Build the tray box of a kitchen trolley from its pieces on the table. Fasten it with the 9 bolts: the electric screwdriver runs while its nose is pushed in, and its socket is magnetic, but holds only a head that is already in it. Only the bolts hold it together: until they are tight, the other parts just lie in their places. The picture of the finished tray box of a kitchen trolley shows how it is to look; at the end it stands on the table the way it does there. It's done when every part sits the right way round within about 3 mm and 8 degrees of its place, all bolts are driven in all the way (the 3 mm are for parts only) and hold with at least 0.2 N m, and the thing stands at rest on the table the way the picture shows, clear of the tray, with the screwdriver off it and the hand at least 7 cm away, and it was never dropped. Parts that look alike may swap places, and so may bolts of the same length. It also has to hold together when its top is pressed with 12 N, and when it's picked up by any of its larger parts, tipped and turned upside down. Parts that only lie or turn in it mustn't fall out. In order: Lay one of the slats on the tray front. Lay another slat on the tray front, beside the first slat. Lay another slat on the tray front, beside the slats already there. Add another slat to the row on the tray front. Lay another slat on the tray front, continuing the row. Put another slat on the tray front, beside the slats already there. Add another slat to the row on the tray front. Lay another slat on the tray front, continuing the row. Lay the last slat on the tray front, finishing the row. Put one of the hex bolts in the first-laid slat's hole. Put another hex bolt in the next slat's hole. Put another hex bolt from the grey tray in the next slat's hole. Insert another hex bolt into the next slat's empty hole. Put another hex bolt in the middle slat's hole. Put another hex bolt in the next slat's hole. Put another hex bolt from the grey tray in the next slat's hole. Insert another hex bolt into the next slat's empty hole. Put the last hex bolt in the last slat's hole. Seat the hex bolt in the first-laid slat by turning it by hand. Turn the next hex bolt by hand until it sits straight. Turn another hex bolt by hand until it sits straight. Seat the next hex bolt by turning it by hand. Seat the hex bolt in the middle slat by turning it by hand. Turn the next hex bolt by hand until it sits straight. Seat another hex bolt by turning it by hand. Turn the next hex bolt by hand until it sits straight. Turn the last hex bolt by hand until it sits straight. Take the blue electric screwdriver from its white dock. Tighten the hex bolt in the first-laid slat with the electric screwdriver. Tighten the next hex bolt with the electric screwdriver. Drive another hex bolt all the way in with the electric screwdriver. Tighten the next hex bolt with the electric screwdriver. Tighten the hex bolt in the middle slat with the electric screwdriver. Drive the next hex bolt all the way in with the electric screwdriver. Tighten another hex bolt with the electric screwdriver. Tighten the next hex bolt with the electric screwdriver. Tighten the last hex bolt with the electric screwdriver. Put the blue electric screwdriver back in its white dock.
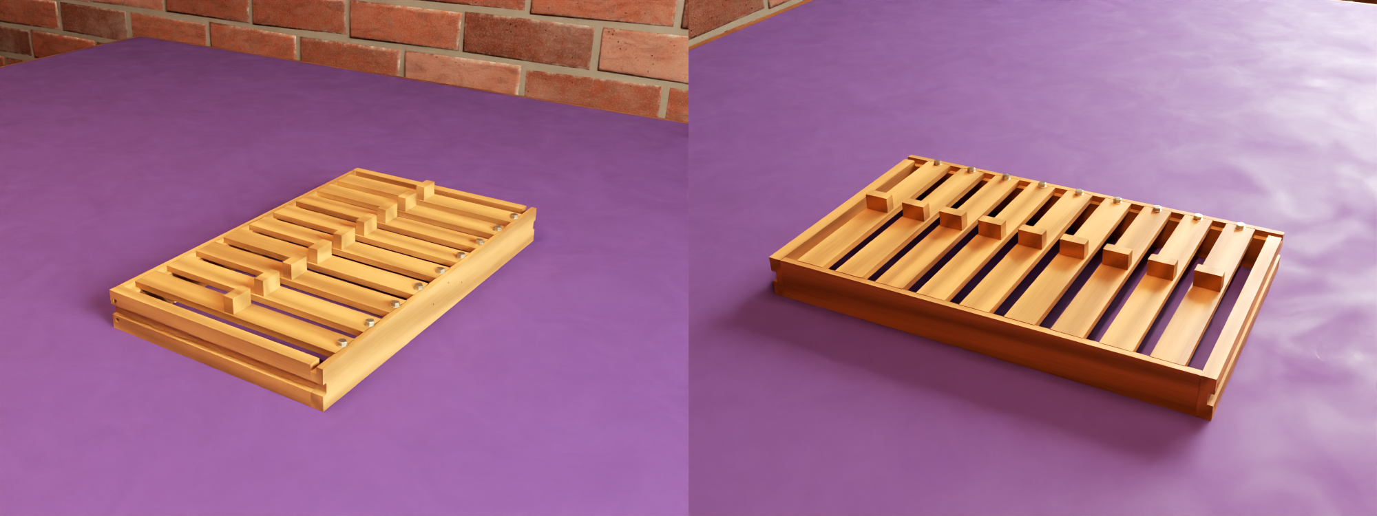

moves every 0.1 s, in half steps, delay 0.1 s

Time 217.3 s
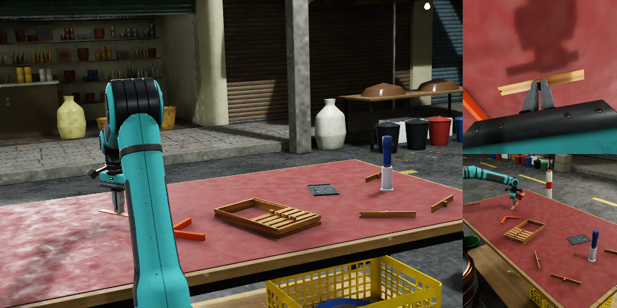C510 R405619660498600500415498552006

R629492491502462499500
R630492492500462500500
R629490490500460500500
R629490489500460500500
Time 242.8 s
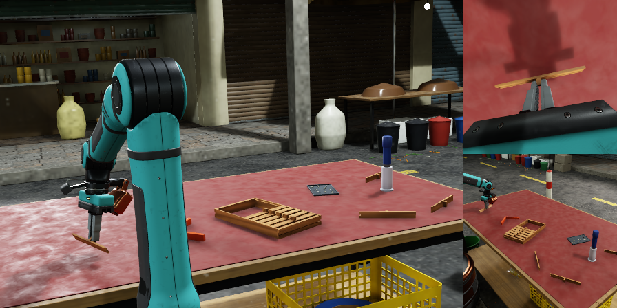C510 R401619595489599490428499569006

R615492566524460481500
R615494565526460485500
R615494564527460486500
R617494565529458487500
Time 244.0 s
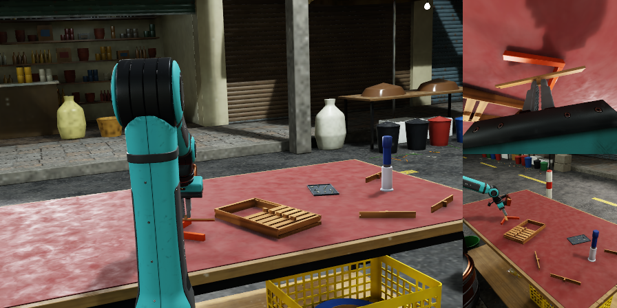C510 R462616630497593538400497500006

R616492564530460503500
R614490563530462505500
R611492563529462507500
R613490563529462509500
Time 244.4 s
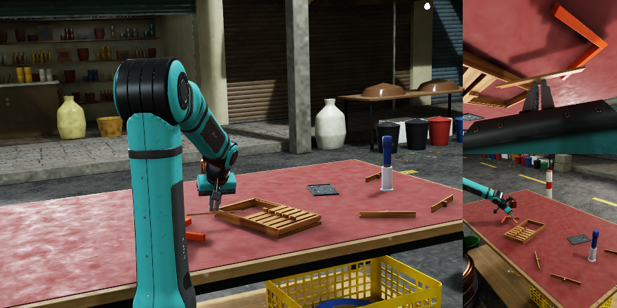C510 R482615642483584552403496475006

R613492564526460510500
R613494564526460511500
R605496563525462513500
R595502556522466514500
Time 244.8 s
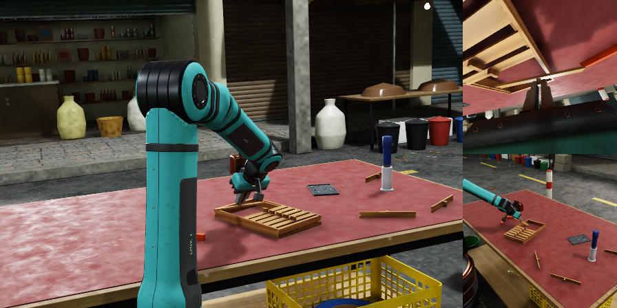C510 R500614653467575558411496454006

R577510543519472511500
R548520525512482508500
R523526509506490505500
R504518501
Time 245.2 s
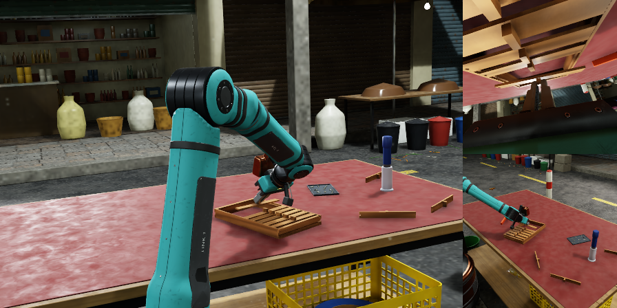C510 R516616662451564559422496438006

hold
hold
hold
hold
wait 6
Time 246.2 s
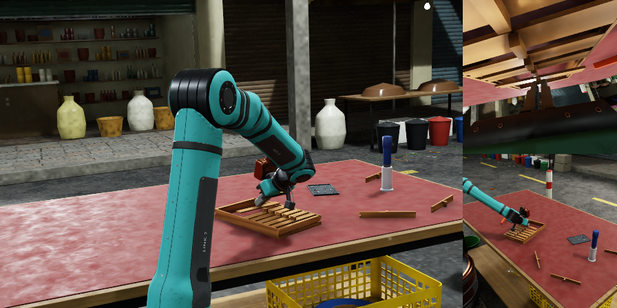C510 R516618662450564559422496437006

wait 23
R500498497
R498500496
R498504496501500498500
R498504496
R501504498
R503504500
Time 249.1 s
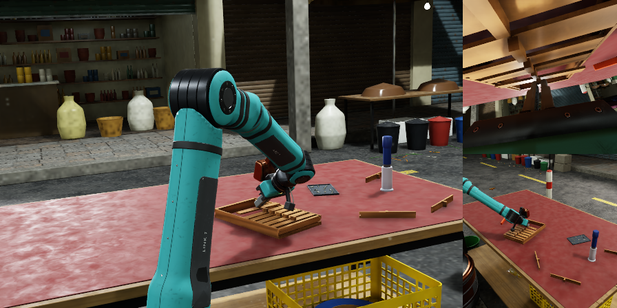C510 R516619662450564559422497437006

R504504501
R503504500501500498500
R501502498503500497500
R500502497504500495500
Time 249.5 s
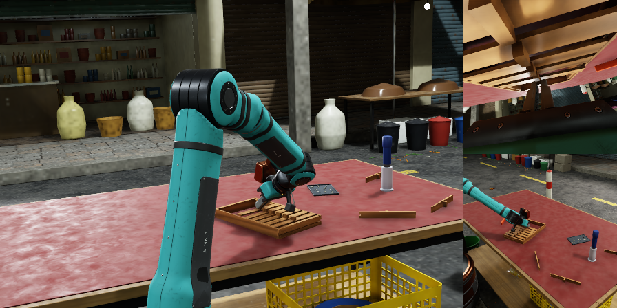C510 R516621662450564559422497437006

R498502499
hold
R500498497501500498500
R500498497
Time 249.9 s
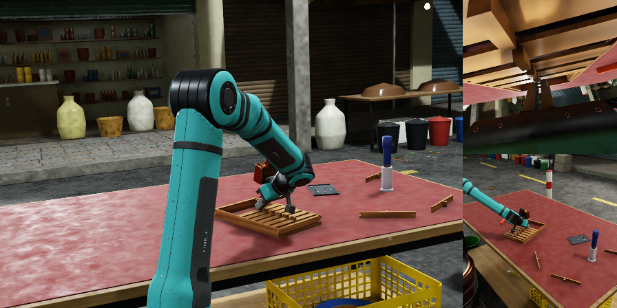C510 R516621662452564560422500437006

hold
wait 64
R498498499500500500514
hold
hold
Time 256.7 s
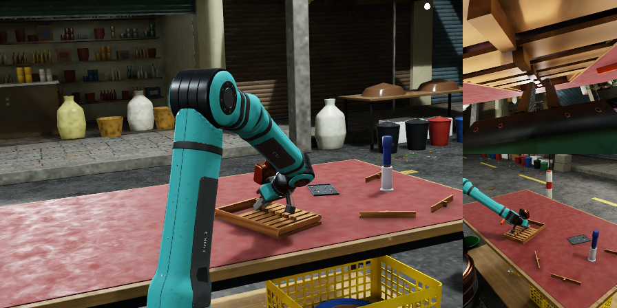C510 R516621662452564560422500437020

R500496497
R500492497
R500484497
R500472497
R500458497
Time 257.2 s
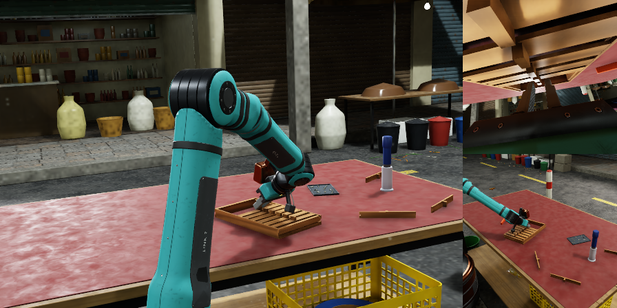C510 R516620662452564560422500437020

R500452497
R500456497
R498468499
R498482499
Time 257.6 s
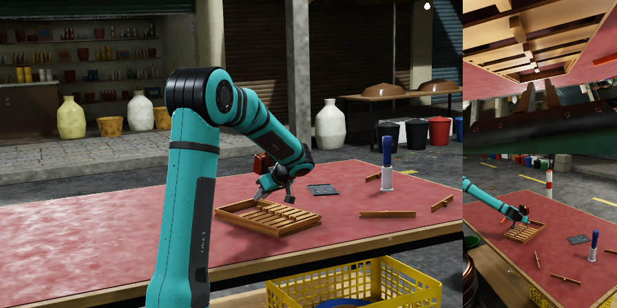C510 R516613662452564560422500437020

hold
hold
R500496497
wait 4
B499496500
B498491500
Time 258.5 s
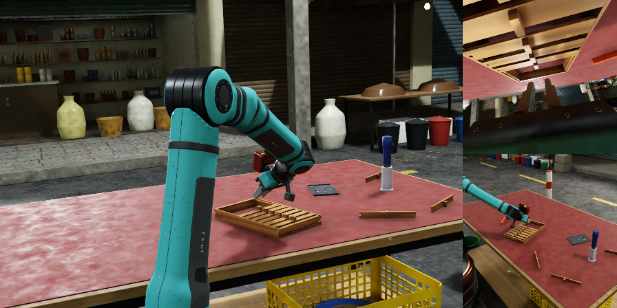C510 R516612662452564560422500437020

B497484500
B496478500
B495473500
B494467500
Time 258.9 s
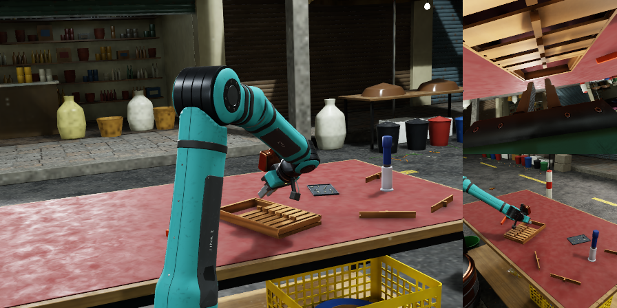C510 R522612664452564560422500437020

B493462500
B492456500
B491452500
B490447500
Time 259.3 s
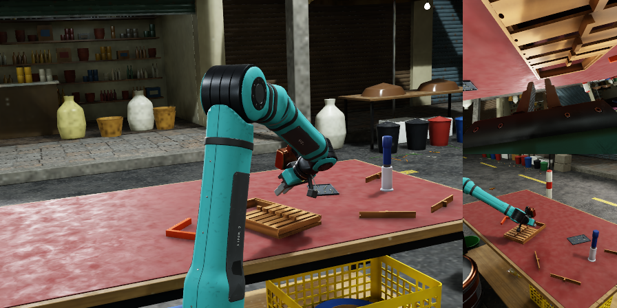C510 R536612669452564560422500437020

B489443500
B489439500
B488435500
B487432501
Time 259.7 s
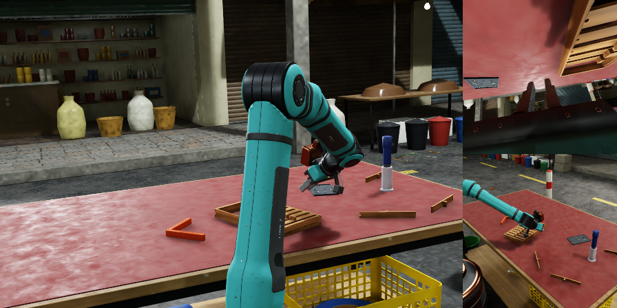C510 R559612678452564560422500437020

B487430501
B487428500
B486426500
B486425500
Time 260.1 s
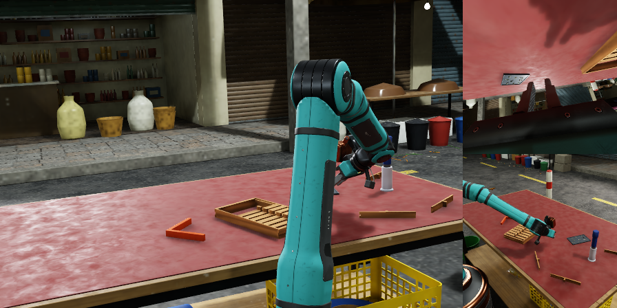C510 R586612688452564560422500437020

B486424500
B486424500
B486424500
B486425500
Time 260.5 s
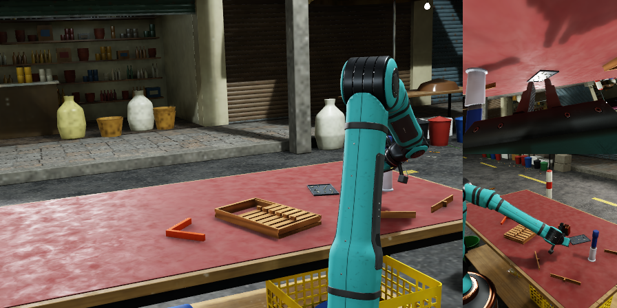C510 R616612699452564560422500437020

B486426500
B486428500
B487431500
B488434500
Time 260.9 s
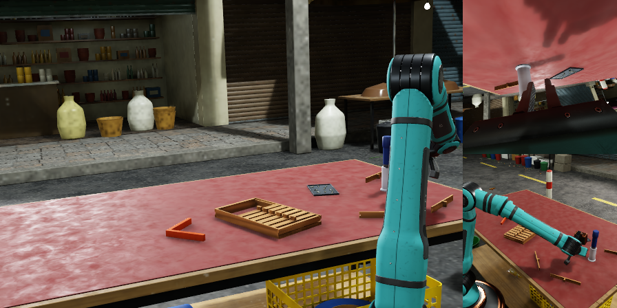C510 R646612710452564560422500437020

B488437500
B489440500
B490444501
B490448501
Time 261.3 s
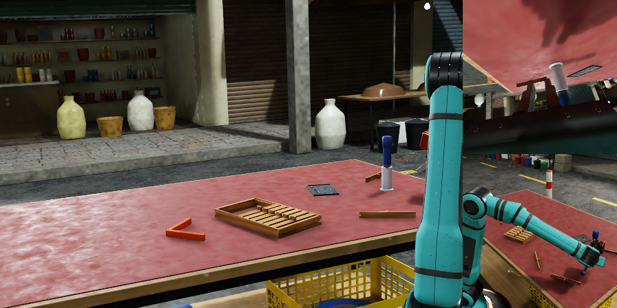C510 R671612719452564560422500437020

B491453500
B492458500
B493463500
B494468500
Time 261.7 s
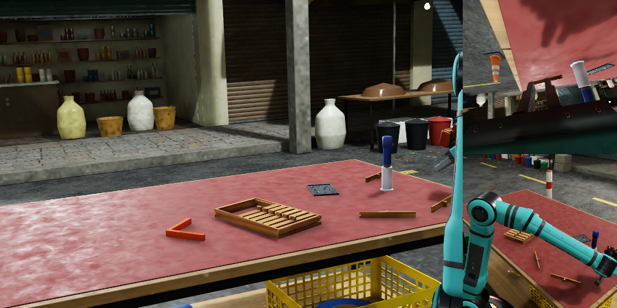C510 R690612727451564560422500437020

B496474500
B497480500
B497486500
B498493500
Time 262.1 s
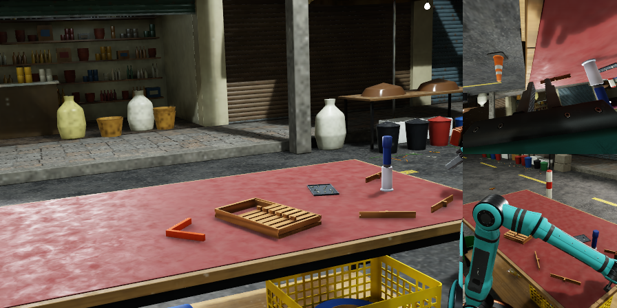C510 R701612731451564560422500437020

hold
hold
hold
hold
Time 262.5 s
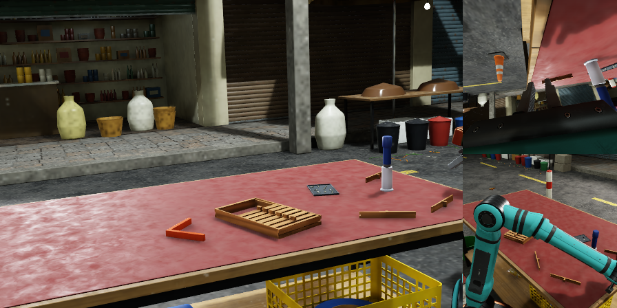C510 R702612731452564560422500437020

hold
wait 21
R498490496
R498478490
R491474472
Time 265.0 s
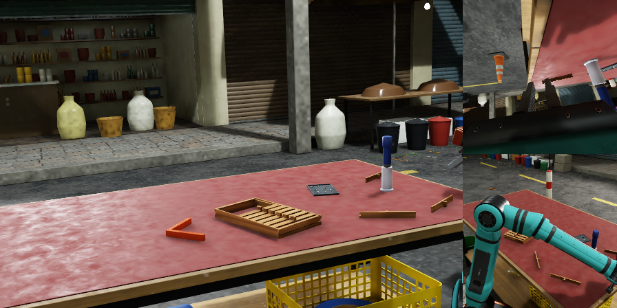C510 R702612731451564560422500437020

R482480446502496501500
R470496419502494501503
R462508401503494503500
R458518391503494503500
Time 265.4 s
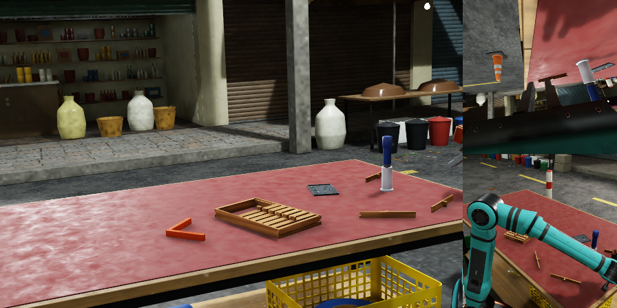C510 R700609724450563560423500436020

R459524388503494503500
R461526387503492503500
R459526386500492503500
R457526386500492503500
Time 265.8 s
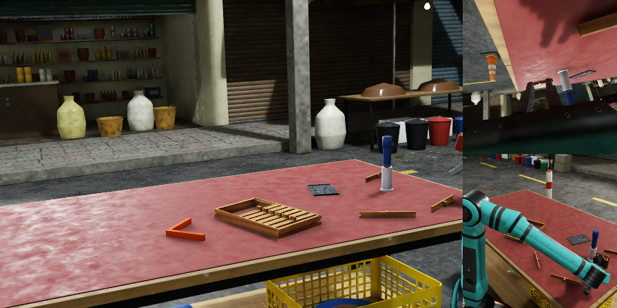C510 R693613704447561559426501433023

R457526387500492503500
R457526385503492503500
R458526388
R460528393501494501500
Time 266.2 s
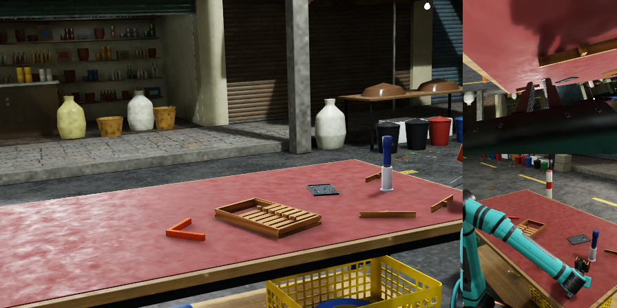C510 R685618684443559558429500430023

R460528404500494503500
R464528429500494503500
R468524461
R478516488
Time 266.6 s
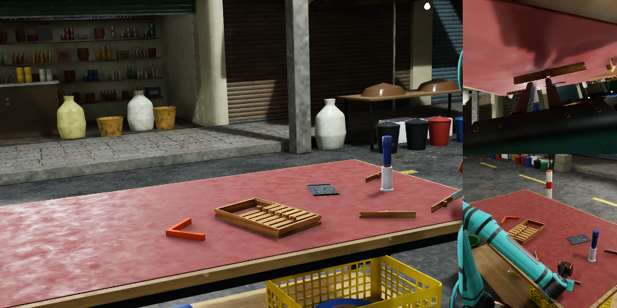C510 R678623667441557557431500428023

hold
R496500498
hold
hold
hold
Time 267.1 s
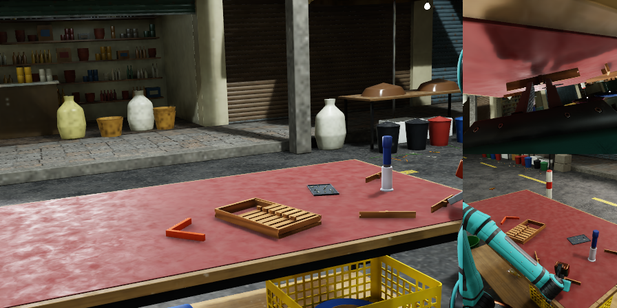C510 R675625666440558556431500427023

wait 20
R494502503
R487508507
R483514511
R484514512
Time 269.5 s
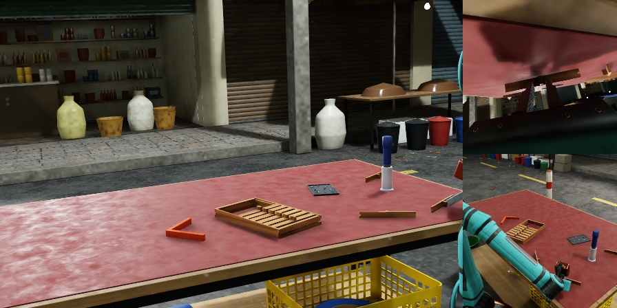C510 R674627667440558556432500427023

R487510509
R491504505
R496500501
hold
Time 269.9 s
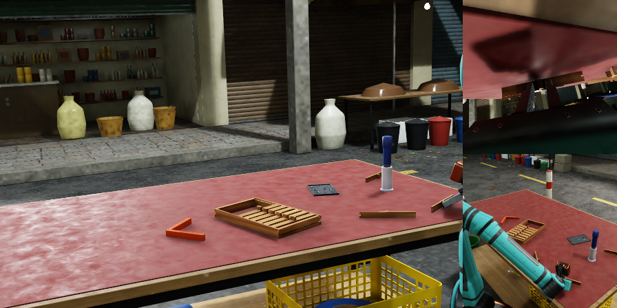C510 R672629668440558556431500427023

R499498499500500500476
hold
hold
hold
